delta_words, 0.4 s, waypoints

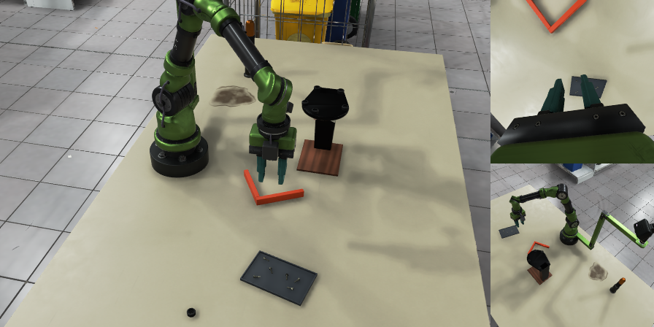R 55 711 879, 0 100 1, 98 0 -19, 34. Camera 898, 0 61 79, 100 1 0

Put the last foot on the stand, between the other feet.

R left 60 down 36 near 84 tipaway 0 open 2
